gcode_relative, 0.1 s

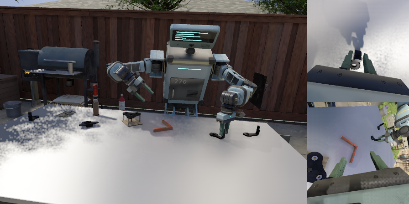R 458 -297 203, 0 75 -66, 32 63 71, 72. L 603 157 46, 0 0 -100, 58 -81 0, 32. Base. Camera 1684 -258 522, -96 0 -28, -1 100 5

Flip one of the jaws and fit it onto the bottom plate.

T2 G91 G1 X0.0 Y-0.6 Z-5.1
